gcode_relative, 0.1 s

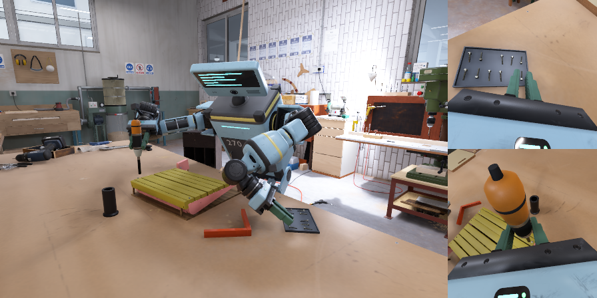R 684 -107 958, 65 50 -57, 61 -79 0, 35. L 583 461 791, -25 76 -60, 95 32 0, 13. Base. Camera 1240 719 1153, -78 -59 -22, -60 80 0

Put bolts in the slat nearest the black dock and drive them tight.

T1 G91 G1 X-0.5 Y0.1 Z-2.2 A0.0 B0.0 C0.0 S0.0
